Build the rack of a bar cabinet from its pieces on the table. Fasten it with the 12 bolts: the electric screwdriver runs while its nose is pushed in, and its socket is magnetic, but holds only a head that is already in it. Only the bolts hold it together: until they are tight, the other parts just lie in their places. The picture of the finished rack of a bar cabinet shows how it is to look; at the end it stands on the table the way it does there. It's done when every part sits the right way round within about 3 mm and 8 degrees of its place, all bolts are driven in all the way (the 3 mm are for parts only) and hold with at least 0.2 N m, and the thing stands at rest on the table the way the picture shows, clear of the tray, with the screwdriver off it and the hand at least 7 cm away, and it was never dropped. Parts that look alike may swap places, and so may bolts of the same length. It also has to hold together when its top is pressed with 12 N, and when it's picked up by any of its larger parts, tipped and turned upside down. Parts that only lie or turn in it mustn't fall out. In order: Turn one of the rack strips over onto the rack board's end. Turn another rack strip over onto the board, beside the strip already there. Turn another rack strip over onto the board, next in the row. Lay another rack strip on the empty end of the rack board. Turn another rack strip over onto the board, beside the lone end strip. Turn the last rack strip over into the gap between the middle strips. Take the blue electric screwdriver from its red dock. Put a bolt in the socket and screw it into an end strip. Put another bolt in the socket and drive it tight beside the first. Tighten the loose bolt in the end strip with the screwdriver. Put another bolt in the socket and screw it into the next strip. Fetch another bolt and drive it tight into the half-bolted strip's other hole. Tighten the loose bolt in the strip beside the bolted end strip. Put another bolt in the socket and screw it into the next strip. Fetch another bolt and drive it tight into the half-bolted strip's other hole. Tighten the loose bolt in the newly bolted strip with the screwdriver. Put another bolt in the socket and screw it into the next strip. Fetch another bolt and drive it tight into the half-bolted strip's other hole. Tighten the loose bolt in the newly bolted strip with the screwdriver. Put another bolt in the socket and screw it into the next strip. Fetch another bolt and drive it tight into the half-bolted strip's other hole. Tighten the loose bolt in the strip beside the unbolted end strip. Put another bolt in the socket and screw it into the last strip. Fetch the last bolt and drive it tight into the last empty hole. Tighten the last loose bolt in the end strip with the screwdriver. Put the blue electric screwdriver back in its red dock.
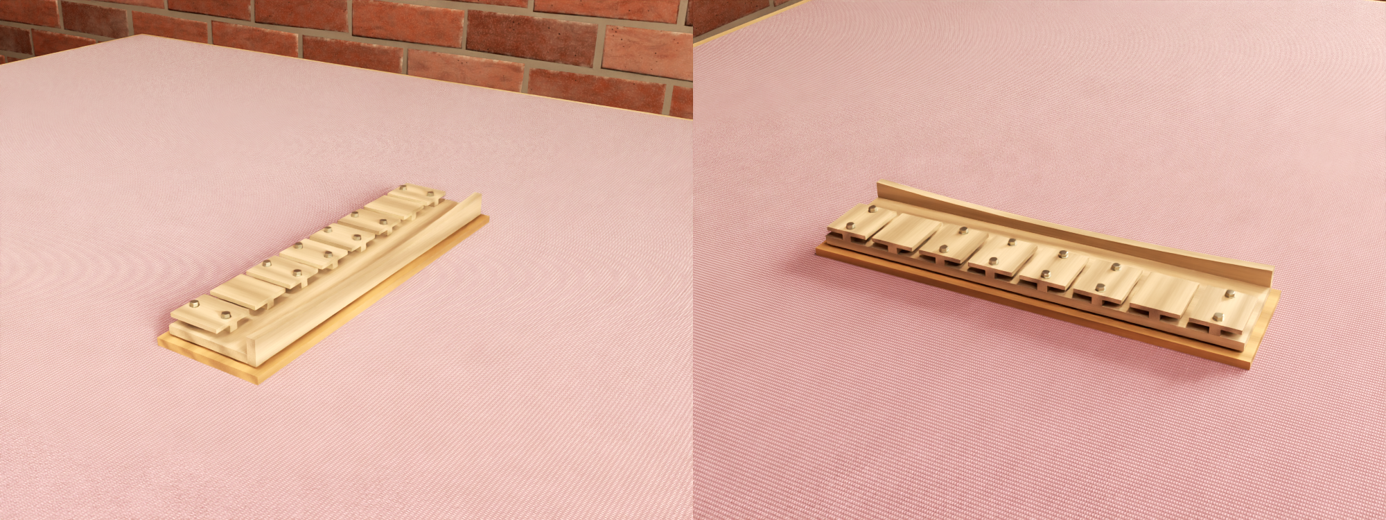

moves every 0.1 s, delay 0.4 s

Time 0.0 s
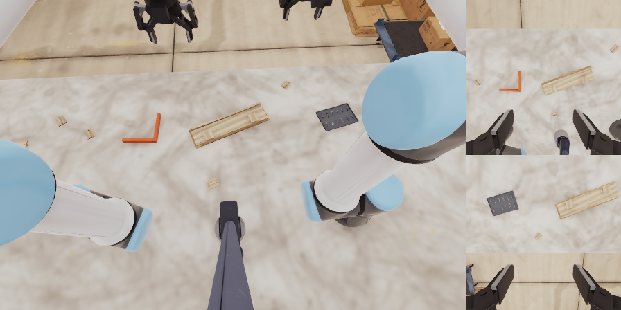C566 R550625420500600500400500493085 L458618386500600500600500507085

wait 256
L501503497
L502506493500500500497
L504513486500502500507
L506521479500505500490
L509529471500509500492
L512534467501512500485
L512537465501515500500
L510539466500517500493
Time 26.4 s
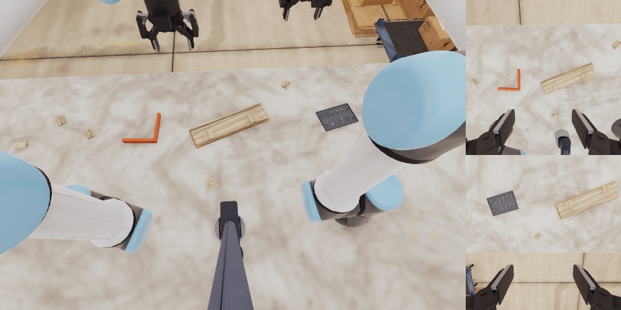C566 R550625420500600500400500493085 L459622381500600499600500504082

L509538467500518499500
L510537466500519499492
L511536465500520500500
L511536465500521500493
L511536465500521499500
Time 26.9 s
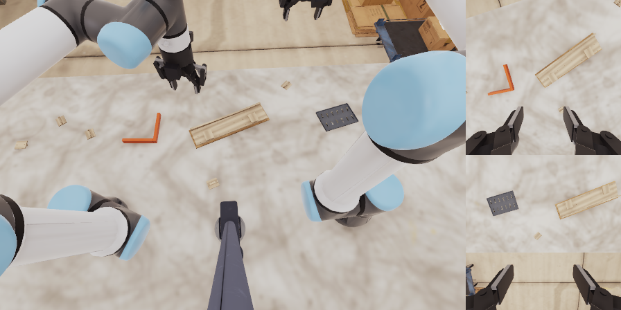C566 R550625420500600500400500493085 L465642363499600500597501477060

L512537464500521499492
L511536464500521500500
L510536463500520500493
L510537464500519499500
L511537466500518499492
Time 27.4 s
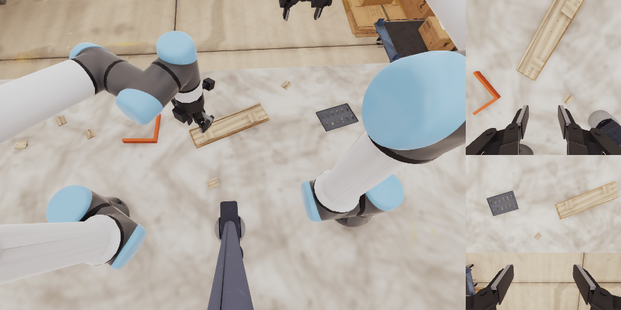C566 R550625420500600500400500493085 L472663344500600500581500441038

L511538467500516499500
L511539470500515499500
L509539476499511499500
L506538483499507499500
L503529491500504499500
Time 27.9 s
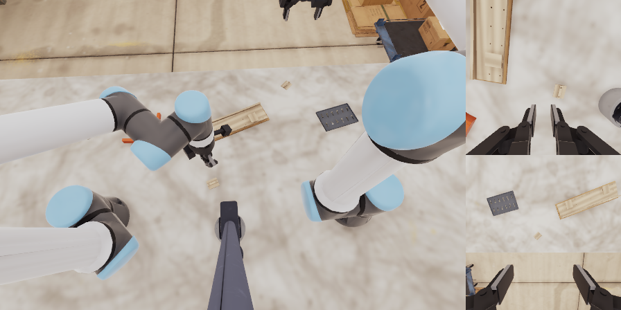C566 R550625420500600500400500493085 L478683324499600500554501416023

L501518498
L500509500
hold
hold
hold
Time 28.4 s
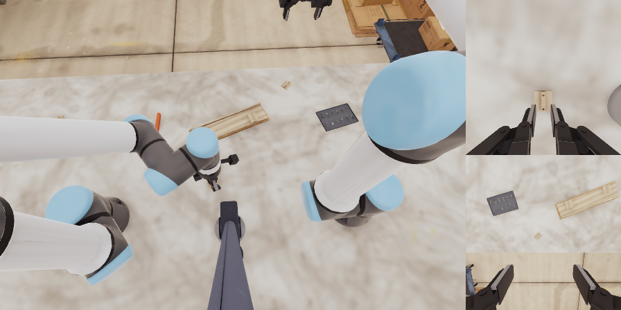C566 R550625420500600500400500493085 L481702314499600500540500408023

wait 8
L500501500
L501504501
L501506501
L500506500
L500506500
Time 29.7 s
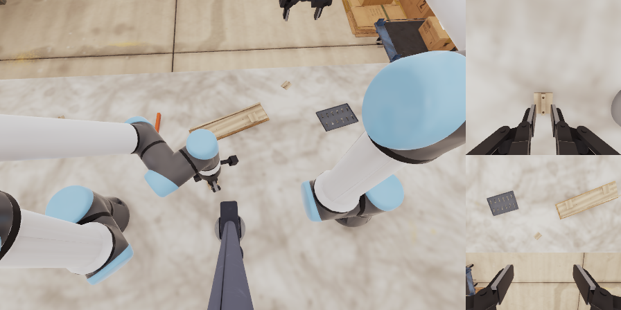C566 R550625420500600500400500493085 L481703315500600500541500409023

L500505500
L499503500
hold
L500501500
hold
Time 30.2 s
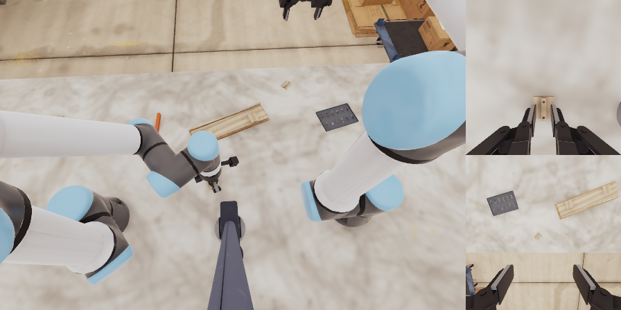C566 R550625420500600500400500493085 L481706315500600500541500409023

hold
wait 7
L500500500500500500477
hold
hold
hold
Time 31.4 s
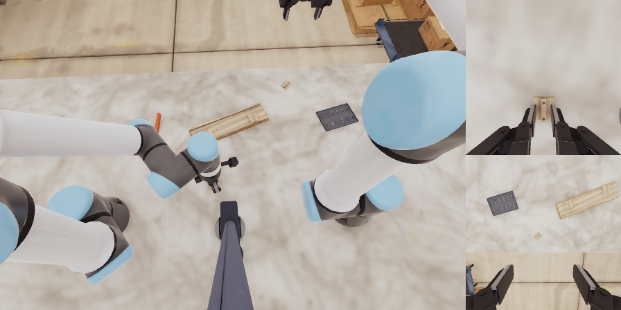C566 R550625420500600500400500493085 L481707315500600500541500409023

R499500499 L500497500
R498501497 L500491500
R496503495 L501482502497498500500
R493505492 L501474506491494501500
R489507488500501502500 L501471515484490501500
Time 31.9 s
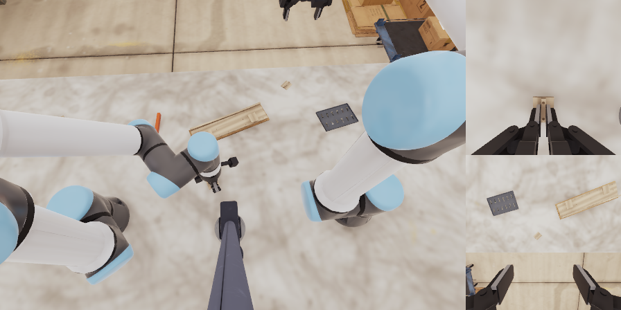C566 R550625420500600500400500493085 L481707315500600500541500409006

R485510485501502505500 L501472524477487501500
R482512483502503508494 L501477529473485501500
R479513480503505513500 L501480532472484501500
R478513478504506517493 L501484532472483501500
R480512478504507518500 L502488530473484501500
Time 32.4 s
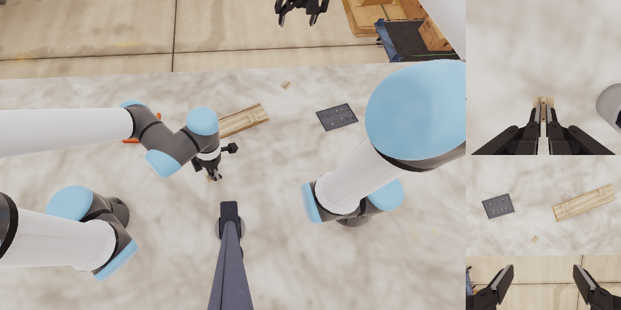C566 R547627416499600500400499494085 L481696318500599488548489413006

R480512479504507519496 L503489529472484501500
R480513479504507520500 L502488528472484501500
R481513480504508520496 L501488528472483500500
R482512481504508520500 L502488528472483500500
R482512481504507520497 L502488528472484500500
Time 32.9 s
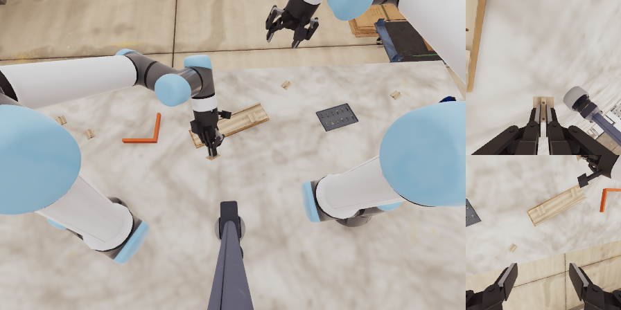C566 R536634405475597506403475503076 L482686334510582443570454446006

R482512482504507520500 L502488527472484500500
R482512482504507520496 L502488528471483500500
R482511482504507520500 L502488529472483500500
R481512483504508520496 L502488530472483500500
R478513484504507519500 L503489531472484500500
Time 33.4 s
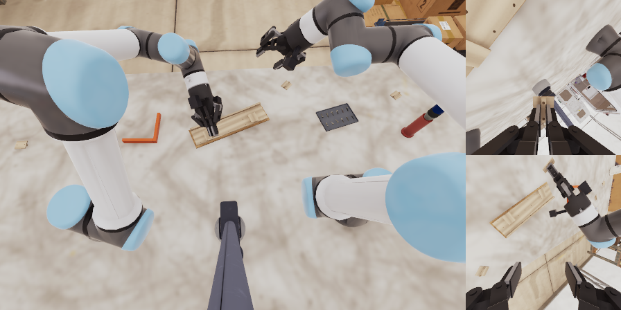C566 R525642393442579520422439513066 L483678351534542416580440503006

R474515487504506518495 L503489533471483500500
R473516492504506517500 L503488534472483500500
R474515497503504514500 L503486535472483499500
R476513503502502509500 L505484537472483499500
R480510506501500505500 L509483535474484500500
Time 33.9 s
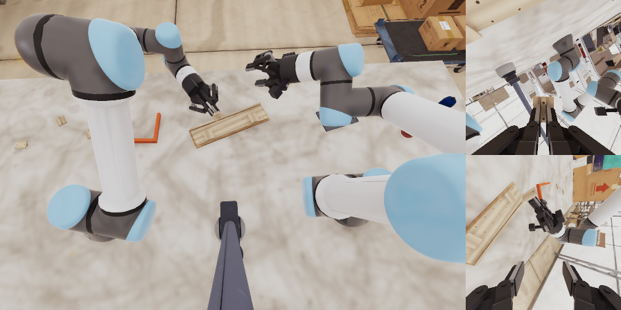C566 R514648383422552535450415517054 L484671367561499420571456555006

R485508507 L513481531478486500500
R489505506 L515483520484490499500
R492503504 L513490506492495499500
R495502503 L509497498
R496501502
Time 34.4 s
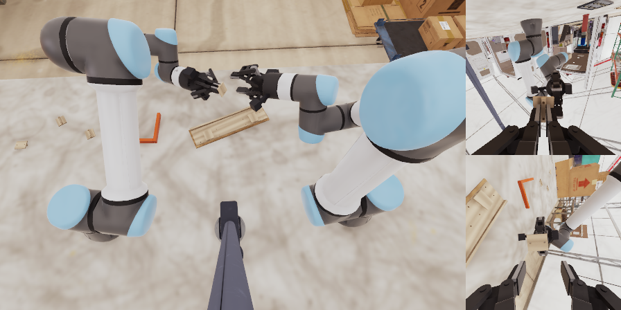C566 R501655383417538541466408517054 L488662386581468450550491586006

R497501501
L500500500
hold
hold
hold
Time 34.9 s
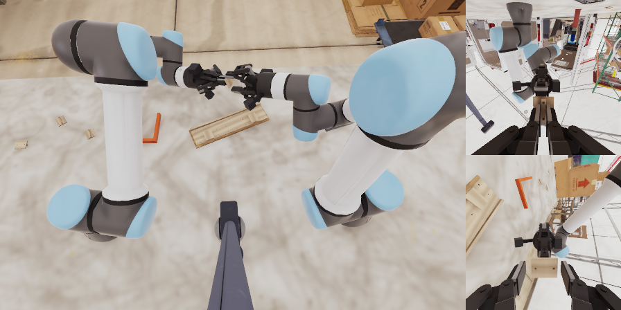C566 R497656385417538541466407517054 L493658388583463459544500590006

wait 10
R500500501
R501499503
R501498503
hold
hold
hold
hold
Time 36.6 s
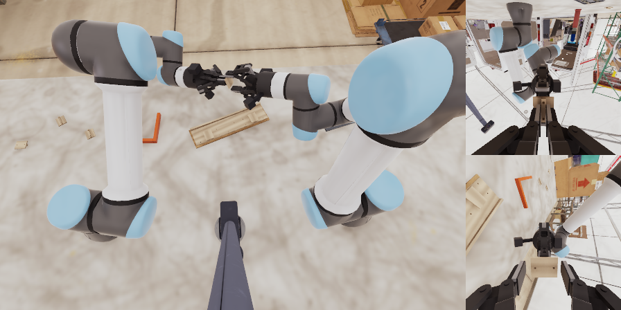C566 R498656386417537541466407517054 L493658388583463459544500590006

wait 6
R500500500500500500476
hold
hold
hold
L500500500500500500514
hold
hold
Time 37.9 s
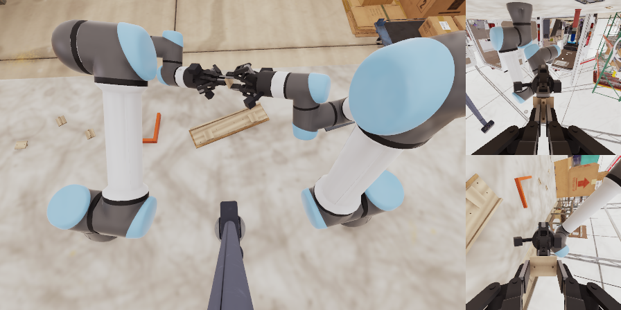C566 R498656386417537541466407517040 L493658388583463459544500590006

R502499499 L497501501
R504499498 L493503503
R509500497499501499500 L484506504501500501500
R514501495498502498500 L474508502503501503500
R517506497495504495500 L464510498506502507500
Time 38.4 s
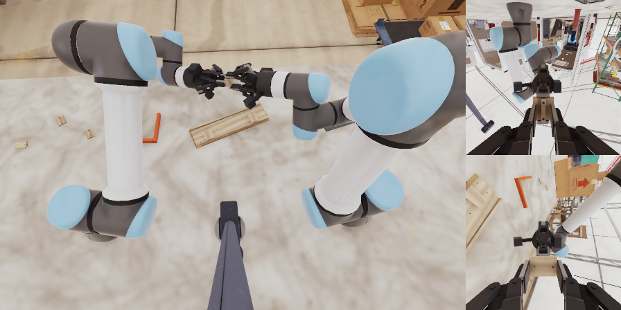C566 R498656386417537541466407516040 L493658388583463459544500590021

R519514500490506490500 L455513495510503510500
R519519501487508487500 L452513492512503513500
R518521500486510486500 L451511490514504515500
R516521500486511485500 L451510490515505517500
R515520501486510485500 L451511490516505518500
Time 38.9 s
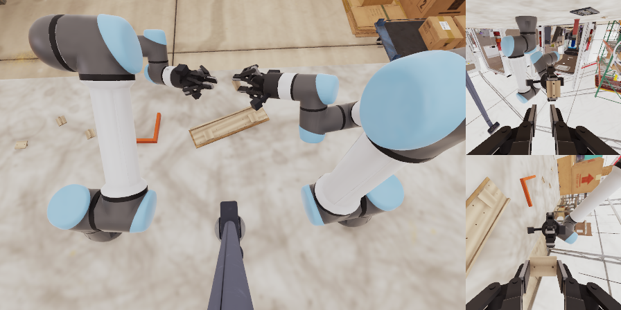C566 R505658384420544542463410523040 L478663389585471456546498589021

R515519501486510485500 L451512490517505519500
R515518501486510485500 L452513490518506519500
R514518501486510485500 L450514490518506520500
R513519501486510485500 L450514490518506520500
R512520501486510486500 L450513490519506520500
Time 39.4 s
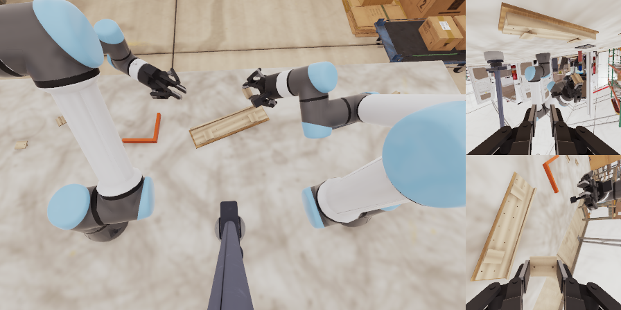C566 R514669385442572539449431552040 L451670383585507447553489584021

R512521501486510486500 L448512491519506521500
R512521502486510486500 L447512491519506521500
R512521502486509486500 L448512491518506521500
R512523501486509486500 L448512490518506521500
R511525500487508487500 L448510490517506520500
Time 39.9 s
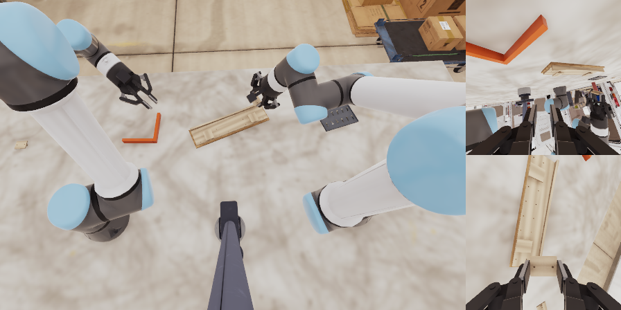C566 R521681386470592525447462576040 L423678378569552450565484574021

R508524500491506491500 L449510490517505519500
R505522500495504495500 L450511490517505519504
R502517500498502498500 L451511490515505518500
R500513500 L449511491514505517500
R499508501 L449513492514505516497
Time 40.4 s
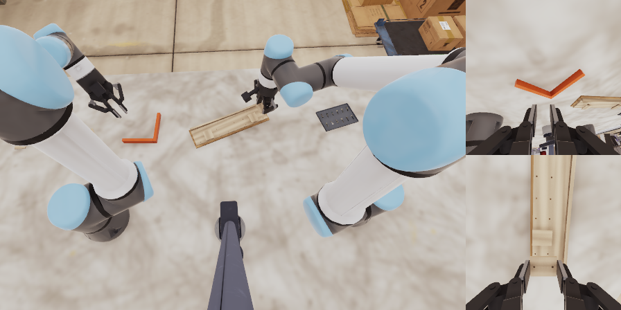C566 R528694387497600503456496590040 L394684372540586468577487563021

R500507500 L451517492513504515500
R500504500 L461522494509503512500
L473526496506503509500
L485525498504502506500
L494518499
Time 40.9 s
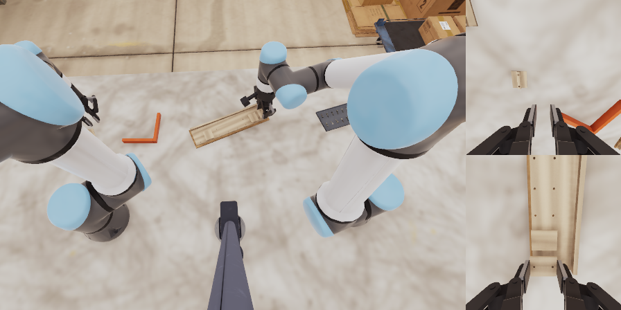C566 R528701387500600499458500591040 L367691367511599492584495554022

L499510499
L500504500
L500501500
hold
hold
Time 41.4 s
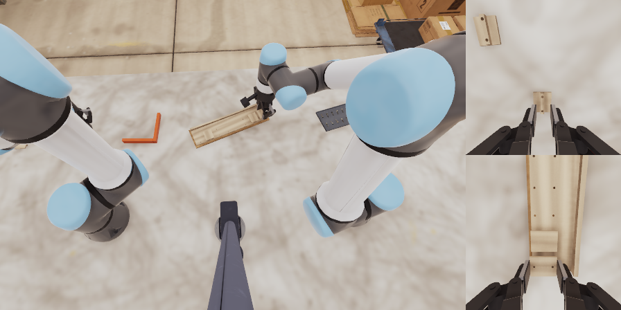C566 R528702387500600500458500591040 L356703366501600500586500552022

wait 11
R500502500500500499500 L500502500
R500504500 L499507500
R500504501 L499510500
R500503501 L499509499
L500505500
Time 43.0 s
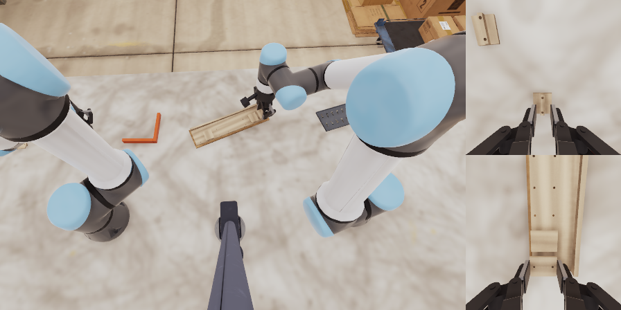C566 R528702387500600500458500591040 L356703366500600500586500551022

R500501500
L500501500
hold
hold
hold
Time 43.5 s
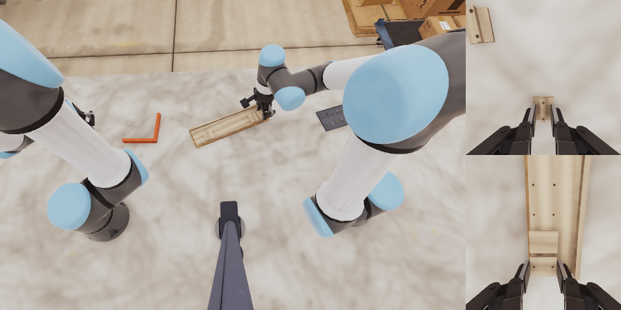C566 R528704387501600500458501591040 L356707365500600500586500551022

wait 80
R500500500501501500515 L500500500500500500478
R500500500501501500508
R500500500500500500500
hold
L500499500
L501494500
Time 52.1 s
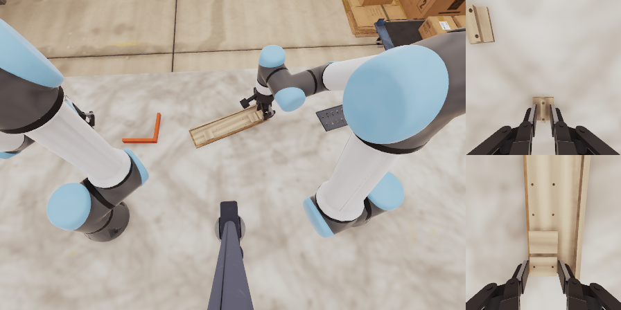C566 R528704387501600501459500591056 L356707365500600500586500551009

L503486500499499499500
L509476501496498498500
L518470502493497496500
L532472505489496493500
L544475508486495490500
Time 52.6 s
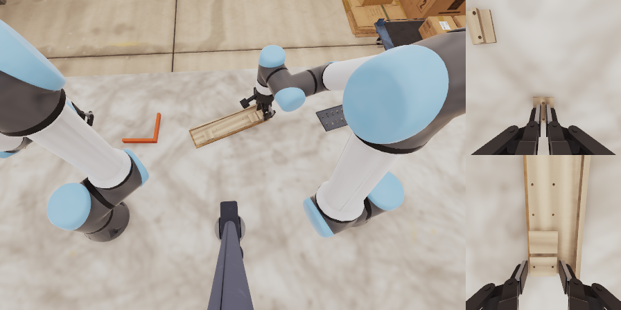C566 R528704387501600500459500591048 L356705365500600500586500552006

R500497500 L549482509484494489500
R499493500 L550486509482493488500
R499487500 L550488508481492487500
R499482500501500501500 L551489508481491486500
R497476499503499506500 L551489509480491486500
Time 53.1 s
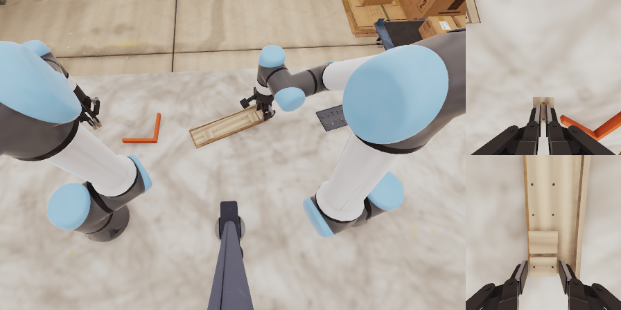C566 R528704387501600500459500591048 L372691368511598483582501558006

R495471498506498511505 L551488509478491485500
R493469497509498515500 L551487509478491485500
R490468496511497518497 L552487510478490485500
R489470495511497519500 L551488510477490485500
R488472495511497519500 L550488510477490484500
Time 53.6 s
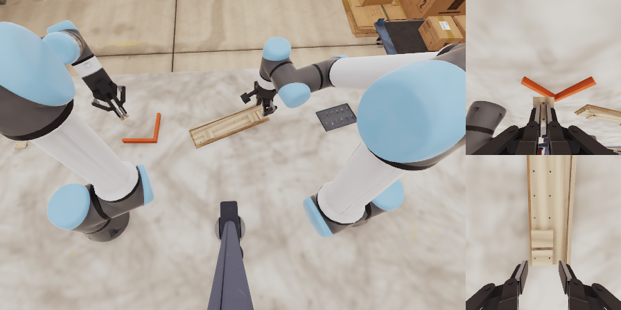C566 R527694387495600504458494590048 L400684373536581454573506568006

R488473495511497520500 L552487510477490484500
R489474495511497520500 L553486510477490485500
R489474496511497520500 L552486511478490485500
R489474497511497520505 L550487512478490486500
R488473497512497520500 L550488512479490486500
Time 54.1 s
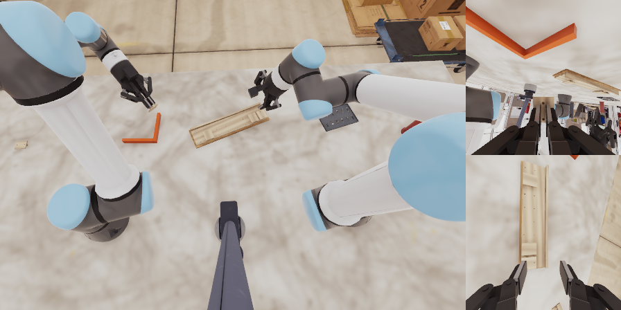C566 R521677384461589523461462584051 L428677378563544436564518575006

R485473497512497520497 L551489511479490486500
R481473499511497520500 L551488510480491487500
R477477502510497518500 L550488510482492488500
R474488505508498515500 L551487510483492489500
R474499507505498510500 L549487508484493490500
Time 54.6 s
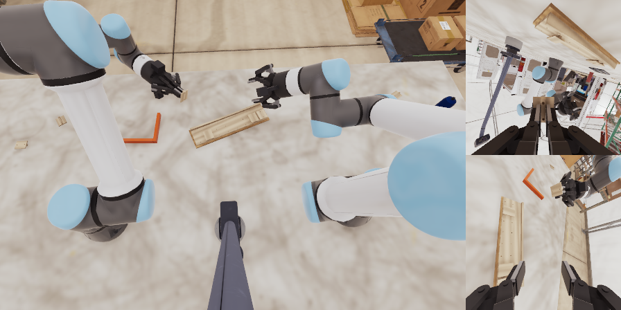C566 R516663382434566535474436572056 L453670384578505438558531575006

R478504508 L544488503487494492500
R483506507501499503500 L537491499490495494500
R489506505 L524493497494497496500
R494505504 L513496496
R495503503
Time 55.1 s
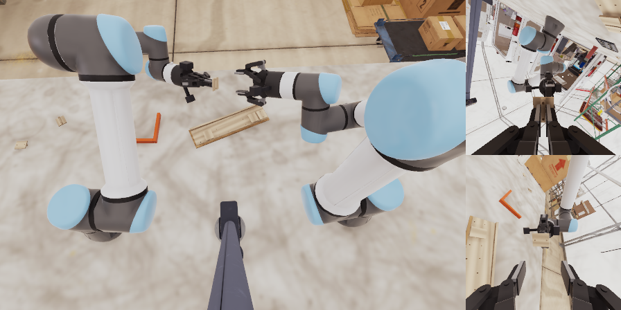C566 R502654383418539541492420560054 L484662389583469454556544571006

R496502502
R498501501
hold
hold
hold
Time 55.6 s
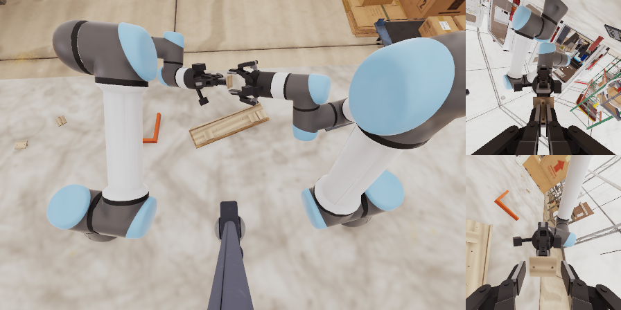C566 R497656386417537541493420559054 L493659388583462459555546569006

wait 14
R501501499
R502501499
hold
hold
R500500499
hold
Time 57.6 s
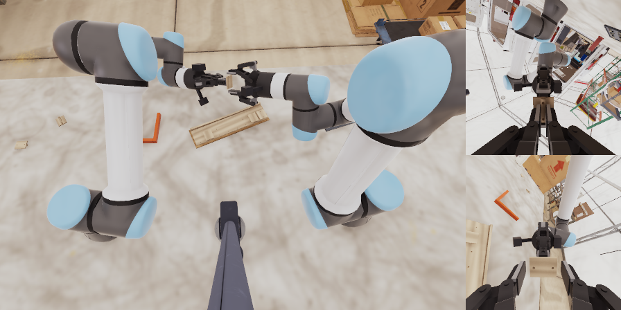C566 R498657385417537541493420559054 L493659388583462459555546569006

R500500500
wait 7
R500500500500500500476
hold
hold
hold
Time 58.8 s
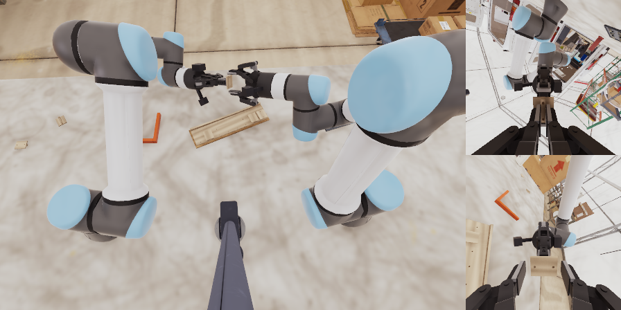C566 R498657385417537541493420559054 L493659388583462459555546569006

L501499500500500500515
L501499500500500500514
hold
hold
R500500500 L498501500
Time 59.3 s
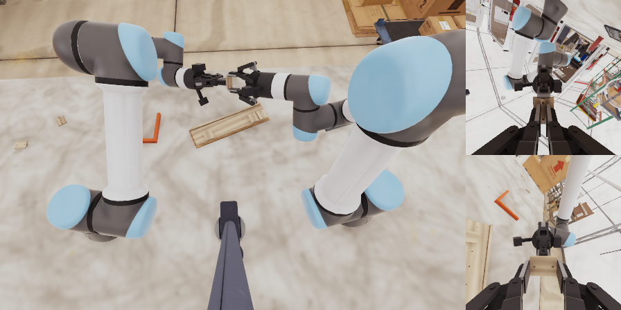C566 R498657385417537541493420559040 L493659388583462459555546569006

R502499499 L494502502
R506498497 L486505505501500501500
R510499495499500498500 L475508505503501502500
R512504494497501495500 L463510503505502504500
R512513495494502490500 L453510500509504506500
